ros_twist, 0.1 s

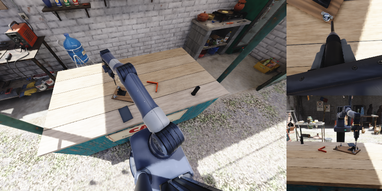R 746 202 971, 15 4 -99, -26 96 0, 32. Base. Camera 11 132 1604, 54 -18 -82, -31 -95 0

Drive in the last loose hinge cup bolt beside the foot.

twist: {linear: {x: -0.015, y: 0.000, z: -0.019}, angular: {x: 0.00, y: 0.00, z: 0.00}}
gripper: {position: 0.000}
cmd_vel: {linear: {x: 0.000, y: 0.000}, angular: {z: 0.00}}
